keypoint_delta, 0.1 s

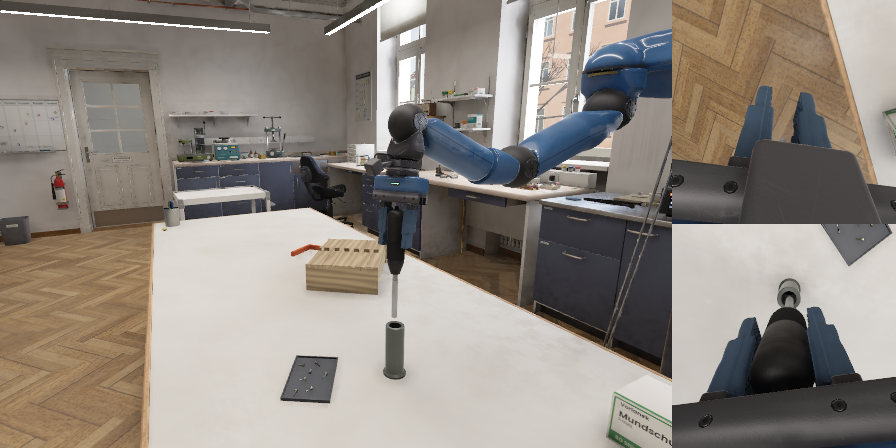R 110 208 737, -12 98 -17, -82 0 57, 38. L 452 264 249, -24 94 -23, 13 27 95, 21. Base. Camera 501, 0 23 97, 100 2 0

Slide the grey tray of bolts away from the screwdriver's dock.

R501496500491499506507499494 L500500500 B500500500
